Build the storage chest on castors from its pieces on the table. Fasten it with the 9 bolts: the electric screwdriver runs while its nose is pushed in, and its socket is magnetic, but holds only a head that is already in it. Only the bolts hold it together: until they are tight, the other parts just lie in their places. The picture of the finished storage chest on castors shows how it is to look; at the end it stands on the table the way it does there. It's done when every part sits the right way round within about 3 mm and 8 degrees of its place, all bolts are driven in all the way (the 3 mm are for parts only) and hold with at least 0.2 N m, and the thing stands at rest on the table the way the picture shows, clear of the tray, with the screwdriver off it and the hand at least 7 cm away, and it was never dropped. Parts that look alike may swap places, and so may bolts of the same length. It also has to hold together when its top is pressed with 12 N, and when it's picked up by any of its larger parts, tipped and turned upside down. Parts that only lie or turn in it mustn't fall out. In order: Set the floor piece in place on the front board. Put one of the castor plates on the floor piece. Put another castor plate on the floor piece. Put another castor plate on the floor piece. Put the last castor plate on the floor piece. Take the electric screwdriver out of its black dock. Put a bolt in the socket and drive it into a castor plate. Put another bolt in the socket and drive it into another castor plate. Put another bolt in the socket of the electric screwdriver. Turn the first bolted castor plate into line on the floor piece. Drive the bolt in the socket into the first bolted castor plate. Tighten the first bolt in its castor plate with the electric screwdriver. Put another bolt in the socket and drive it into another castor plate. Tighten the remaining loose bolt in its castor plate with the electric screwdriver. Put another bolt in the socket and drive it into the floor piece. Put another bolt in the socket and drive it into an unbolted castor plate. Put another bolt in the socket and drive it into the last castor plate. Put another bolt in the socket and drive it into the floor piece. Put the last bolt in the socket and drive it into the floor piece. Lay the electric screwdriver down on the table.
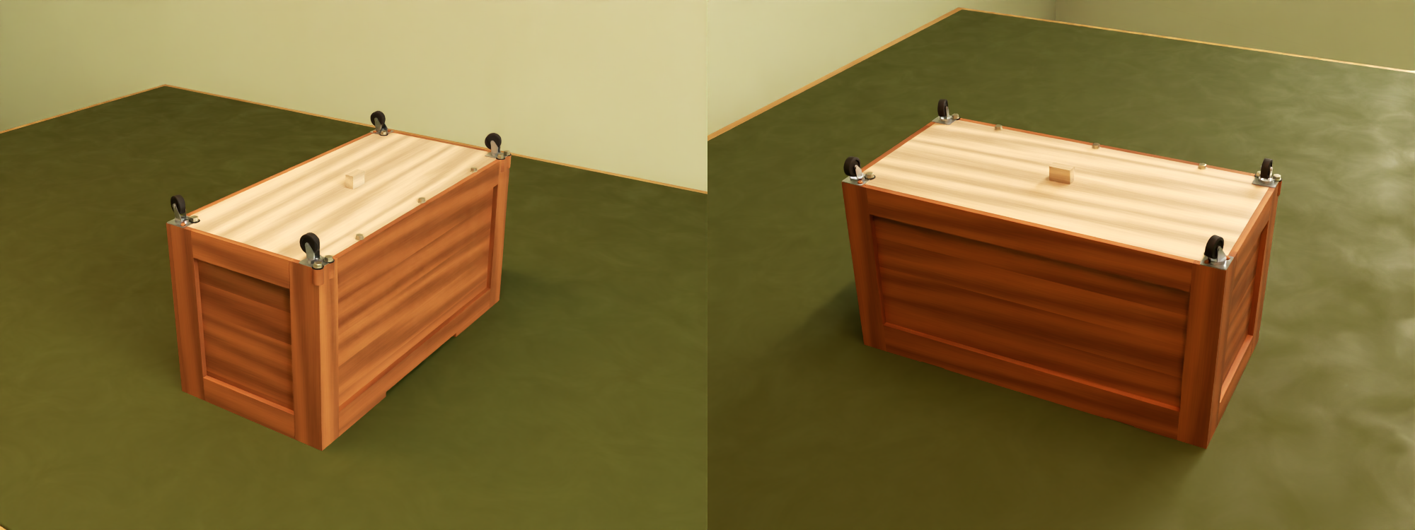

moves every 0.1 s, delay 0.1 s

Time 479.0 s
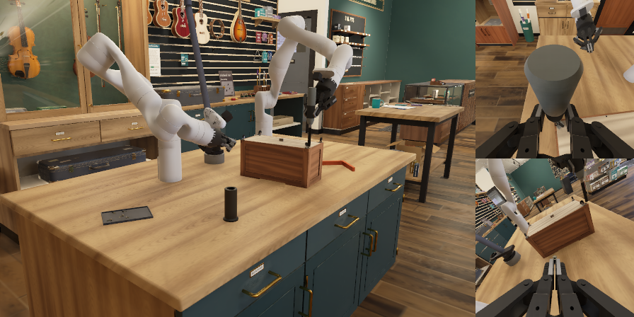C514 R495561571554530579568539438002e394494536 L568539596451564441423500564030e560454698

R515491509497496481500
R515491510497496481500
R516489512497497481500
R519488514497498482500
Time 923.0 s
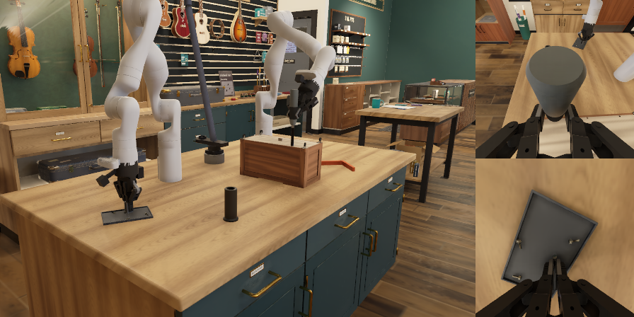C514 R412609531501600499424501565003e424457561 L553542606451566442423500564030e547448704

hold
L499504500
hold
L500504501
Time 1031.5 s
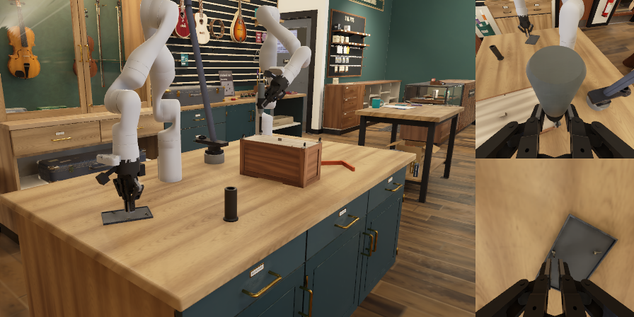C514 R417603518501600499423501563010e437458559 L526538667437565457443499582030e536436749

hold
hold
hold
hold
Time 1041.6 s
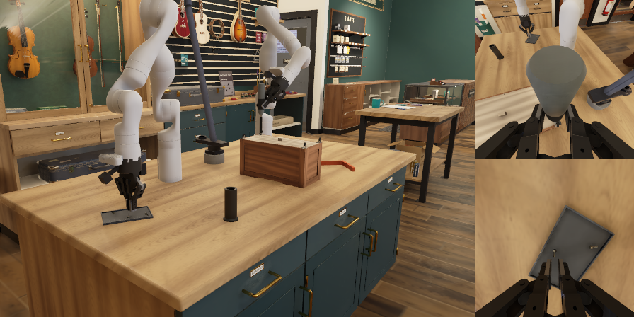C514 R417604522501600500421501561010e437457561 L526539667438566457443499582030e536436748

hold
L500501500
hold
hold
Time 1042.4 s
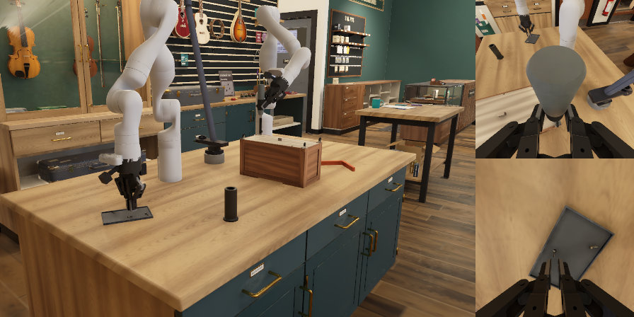C514 R417604522501600500421501561010e437457561 L525540667438565457443499582030e536436748

hold
hold
hold
hold
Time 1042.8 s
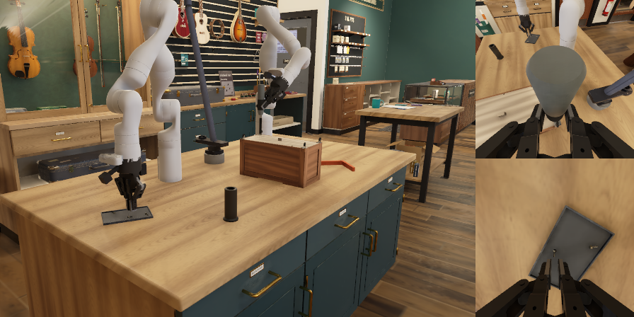C514 R417604522501600500421501561010e437457561 L525540667438565457443500582030e536436748

hold
hold
hold
hold
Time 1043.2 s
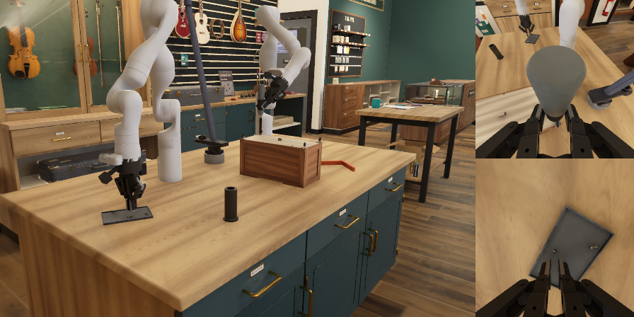C514 R417604522501600500421501561010e437457561 L525540667438565457443500582030e536436748

hold
hold
hold
hold
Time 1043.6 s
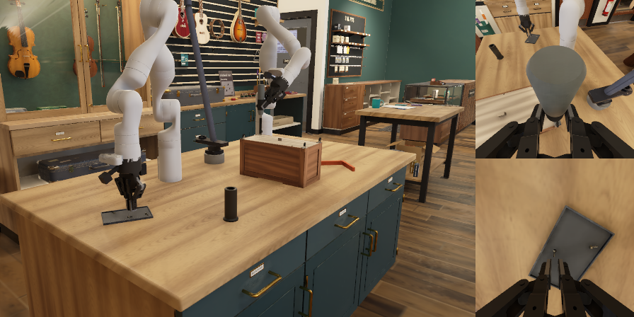C514 R417604522501600500421501561010e437457561 L525540667438565457443500582030e536436748

hold
hold
hold
hold
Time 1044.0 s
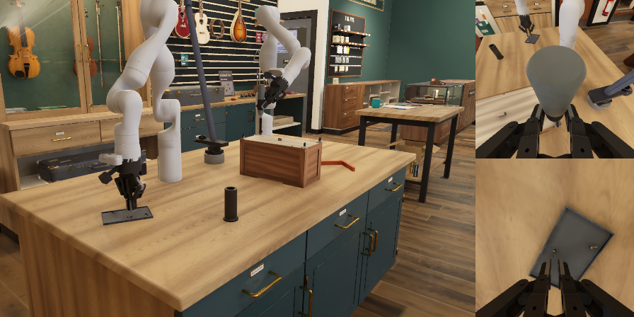C514 R417604522501600500421501561010e437457561 L525540667438565457443500582030e536436748

hold
R500501500
R501502499500502500500
R501504499500505500500 L500502500
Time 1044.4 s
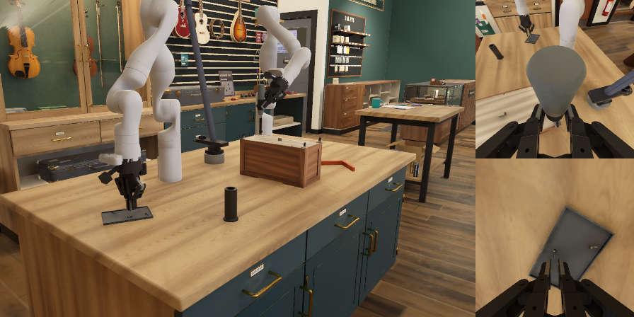C514 R417604522501600500421501562010e437458560 L525540667438565457443500582030e536436748

R500506499499508501500
R499509500499509501500
R500510500499507500500 L500502500
R500509500500505500500
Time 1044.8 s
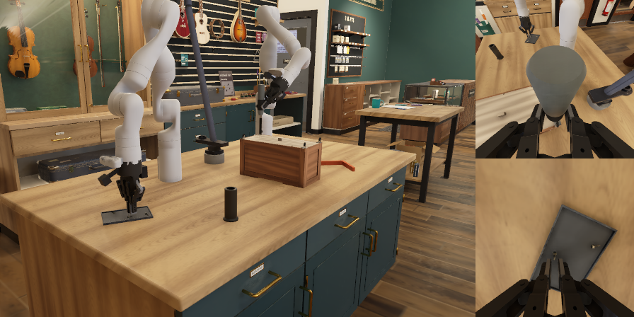C514 R417607521500600499428501570010e438460558 L526540667438565457443499582030e536436747

R500507500
R501505500 L500502499
hold
R500502500
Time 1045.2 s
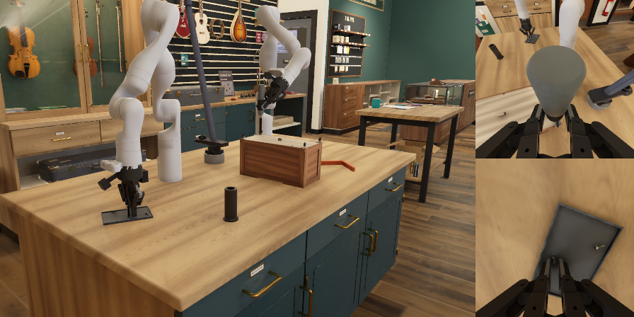C514 R417609521500600499431501572011e438461557 L526540667438565457443499582030e536436747

hold
R500502500500500500497 L500502500
R500502500500500500497
R500502500499500500497
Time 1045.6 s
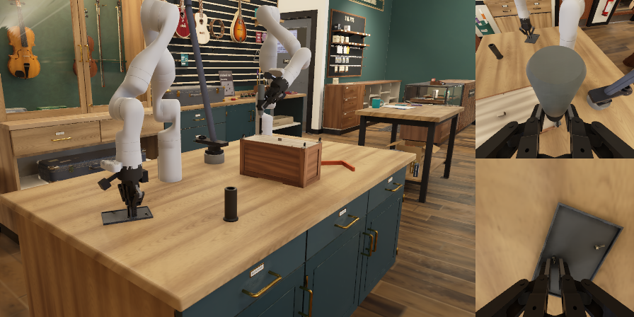C514 R417609521500600499431501572010e438461556 L526540667438565457443499582030e536436747

hold
R500502500500500500500
L500503500
R500502500500500500495
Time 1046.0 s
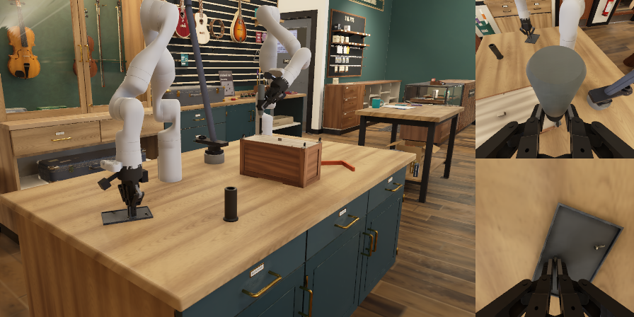C514 R417609521500600499431501572005e438461557 L526540667438565457443499582030e536436747

hold
hold
hold
hold
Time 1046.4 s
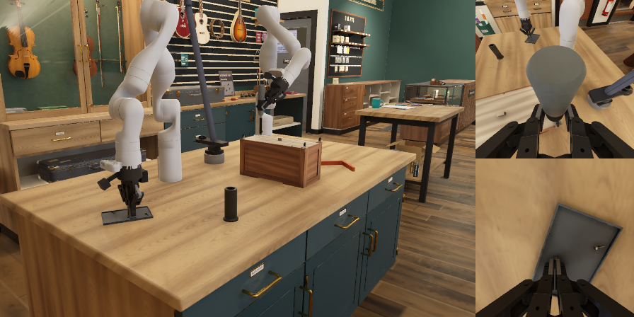C514 R417609521500600499431501572002e438461557 L526541667438565457443499582030e536436747

hold
hold
hold
hold
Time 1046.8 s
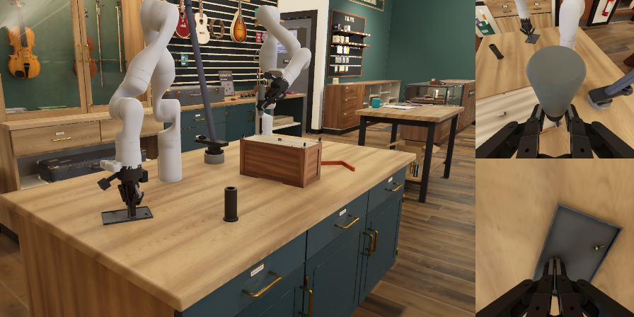C514 R417609521500600499431501572002e438461557 L526541667438565457443499582030e536436747

hold
hold
hold
hold
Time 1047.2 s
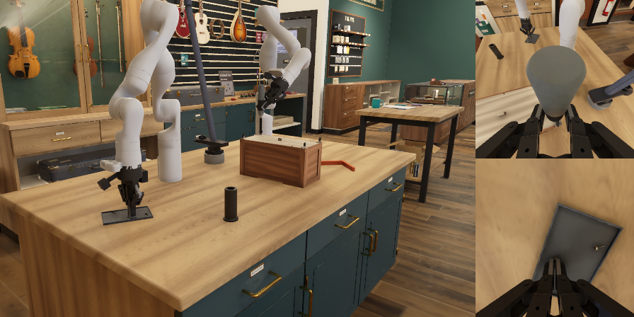C514 R417609521500600499431501572002e438461557 L526541667438565457443500582030e536436747

L499501500
hold
hold
hold
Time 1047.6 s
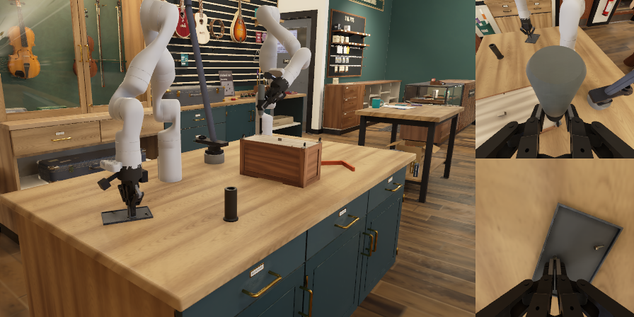C514 R417609521500600499431501572002e438461557 L526540667438565457443500582030e536436747

hold
hold
hold
hold
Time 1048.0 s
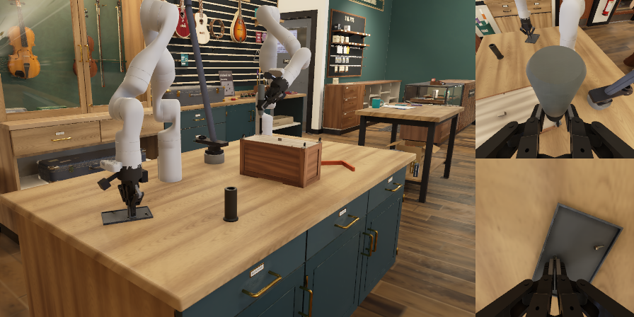C514 R417609521500600499431501572002e438461557 L526540667438565457443500582030e536436747

hold
hold
hold
hold
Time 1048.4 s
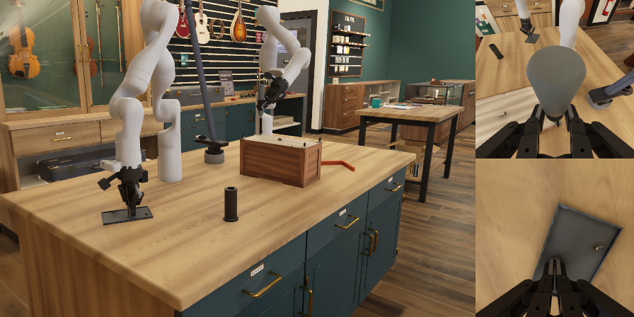C514 R417609521500600499431501572002e438461557 L526540667438565457443500582030e536436747

hold
hold
hold
hold
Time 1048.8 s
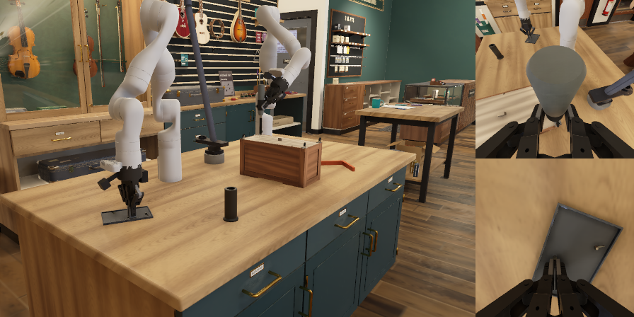C514 R417609521500600499431501572002e438461557 L526540667438565457443500582030e536436747

hold
hold
hold
hold
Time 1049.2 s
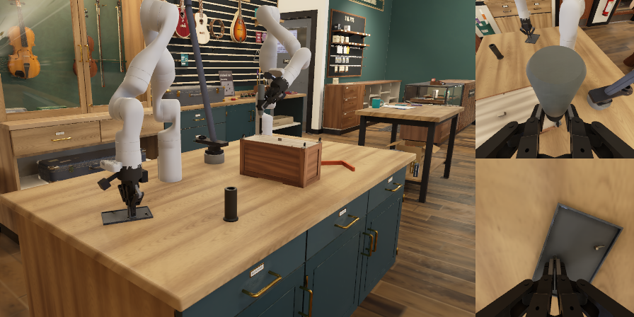C514 R417609521500600499431501572002e438461557 L526540667438565457443500582030e536436747

hold
hold
hold
hold
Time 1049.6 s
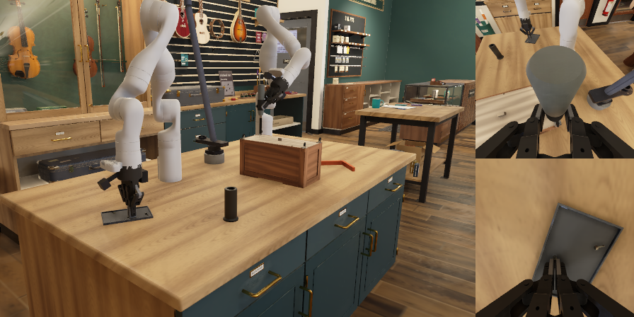C514 R417609521500600499431501572002e438461557 L526540667438565457443500582030e536436747

hold
hold
hold
hold
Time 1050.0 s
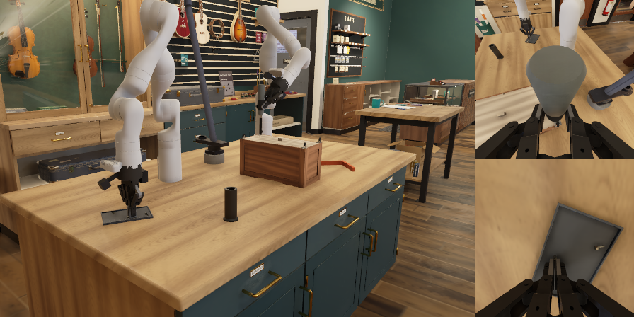C514 R417609521500600499431501572002e438461557 L526540667438565457443499582030e536436747

hold
hold
hold
hold
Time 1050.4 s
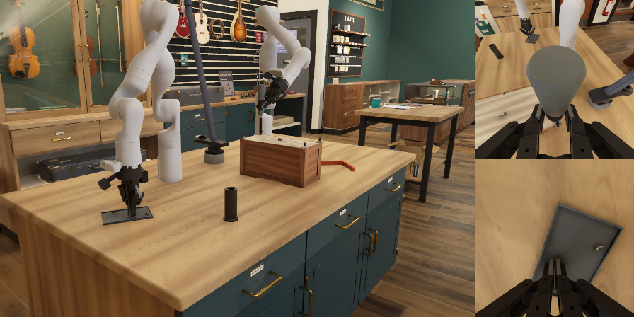C514 R417609521500600499431501572002e438461557 L526540667438565457443500582030e536436747

hold
hold
hold
hold
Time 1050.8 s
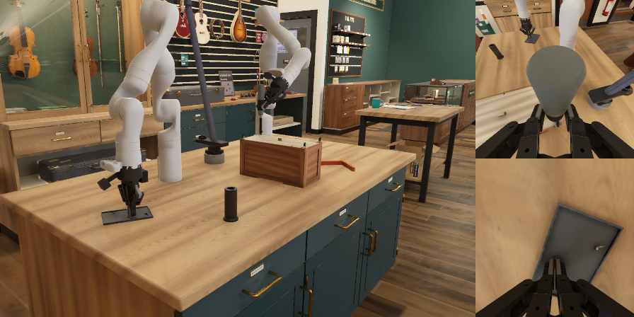C514 R417609521500600499431501572002e438461557 L526540667438565457443500582030e536436747

hold
L500501501
L500499501
L501498501
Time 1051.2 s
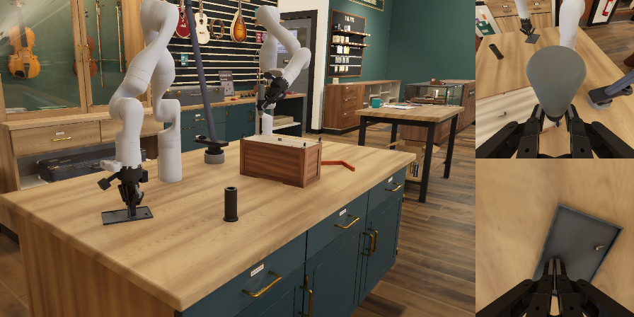C514 R417609521500600499431501572002e438461557 L526540667438565457443500582030e536436748

L500500500
hold
hold
hold
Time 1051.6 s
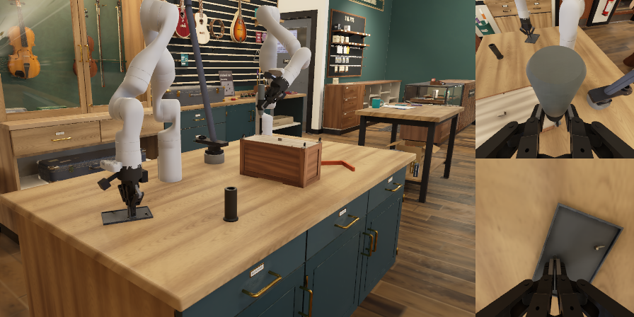C514 R417609521500600499431501572002e438461557 L526540667438566457443499582030e536436747

hold
hold
hold
hold
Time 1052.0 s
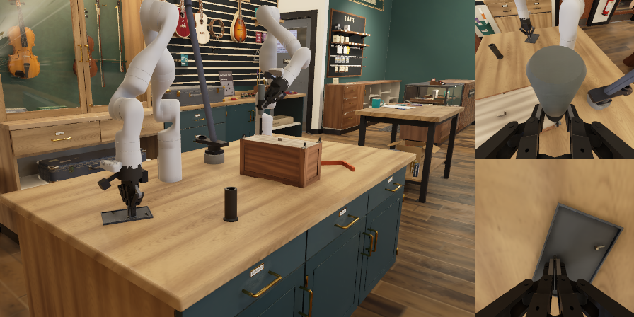C514 R417609521500600499431501572002e438461557 L526540667438566457443499582030e536436748

hold
hold
hold
hold
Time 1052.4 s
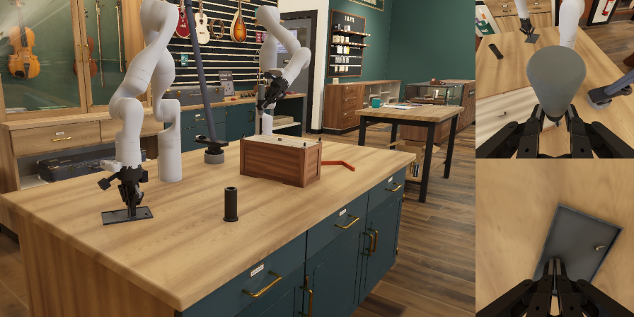C514 R417609521500600499431501572002e438461557 L526540667438566457443499582030e536436748

hold
hold
hold
hold
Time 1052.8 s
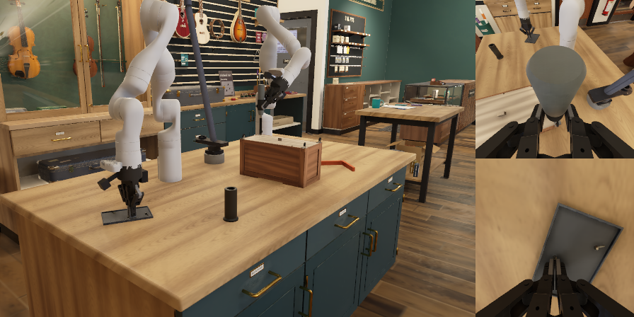C514 R417609521500600499431501572002e438461557 L526540667438566457443499582030e536436748

hold
hold
hold
hold
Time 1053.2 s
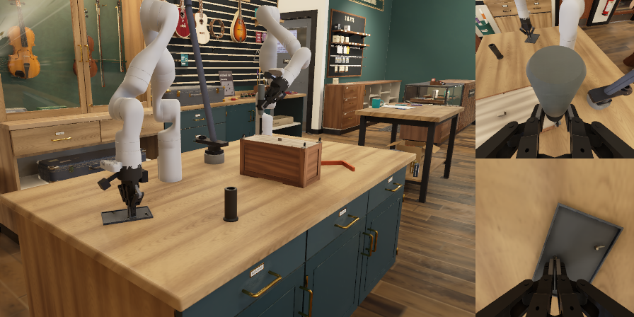C514 R417609521500600499431501572002e438461557 L526540667438566457443499582030e536436748

hold
hold
L501500500
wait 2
L500501501
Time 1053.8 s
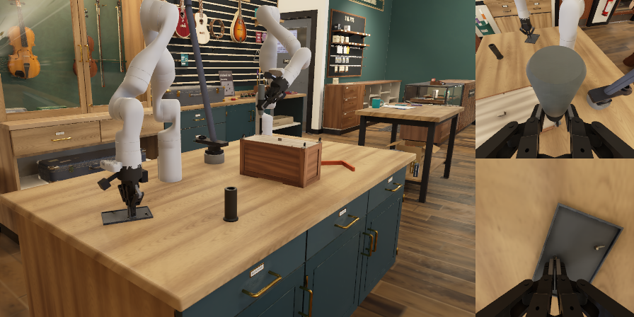C514 R417609521500600499431501572002e438461557 L526540667438565457443499582030e536436747

hold
hold
hold
hold
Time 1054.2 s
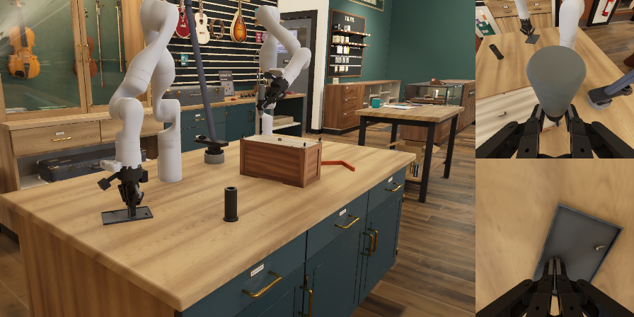C514 R417609521500600499431501572002e438461557 L526540667438565457443500582030e536436747

hold
hold
hold
hold
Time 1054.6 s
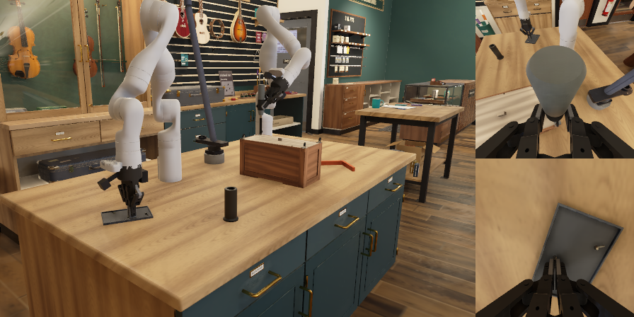C514 R417609521500600499431501572002e438461557 L526540667438565457443500582030e536436747

hold
hold
hold
hold
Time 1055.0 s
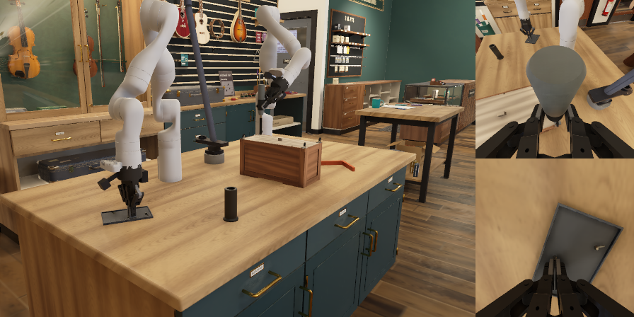C514 R417609521500600499431501572002e438461557 L526540667438565457443500582030e536436747

hold
hold
hold
hold
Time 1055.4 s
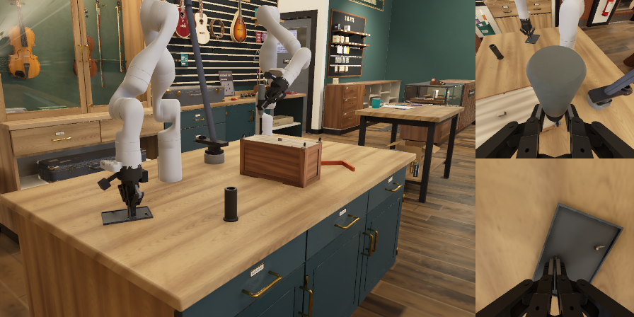C514 R417609521500600499431501572002e438461557 L526540667438565457443500582030e536436747

hold
hold
hold
hold
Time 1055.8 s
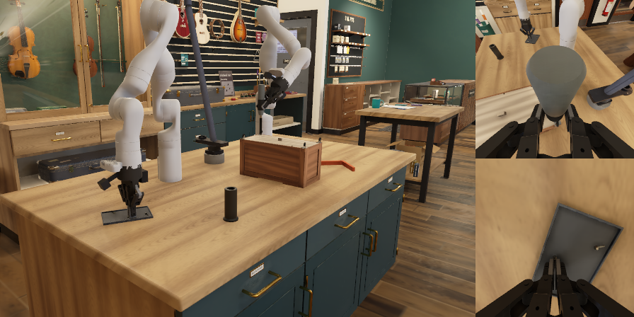C514 R417609521500600499431501572002e438461557 L526540667438565457443500582030e536436747

hold
hold
hold
hold
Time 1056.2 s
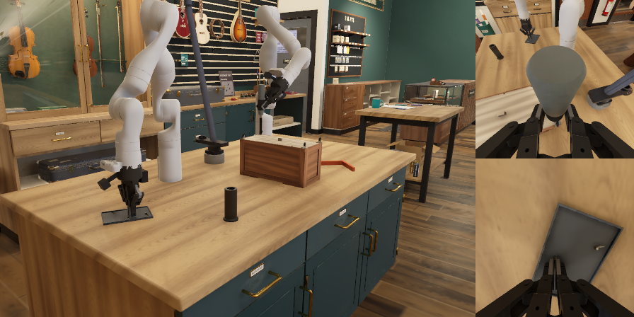C514 R417609521500600499431501572002e438461557 L526540667438565457443500582030e536436747

hold
L499501500
L499501499
L498501499
